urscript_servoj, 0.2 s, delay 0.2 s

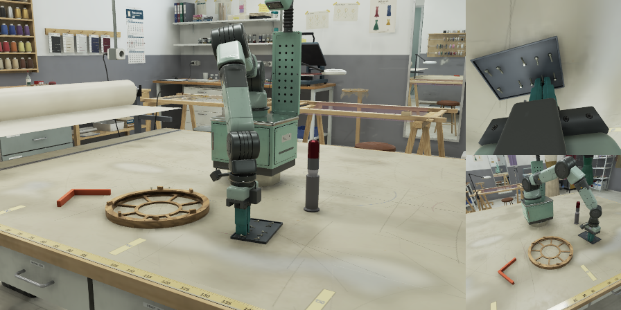R joints -21 67 13 83 -22 33 -51, 479 239 15, 0 0 -100, 99 11 0, 6. Camera 1460 827 465, -83 -52 -22, -53 85 0
servoj([-0.3673, 1.1651, 0.2261, 1.4430, -0.3888, 0.5797, -0.8874])
rq_move(238)

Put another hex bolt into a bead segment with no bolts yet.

servoj([-0.3708, 1.0928, 0.2070, 1.4834, -0.3999, 0.6288, -0.8848])
rq_move(255)
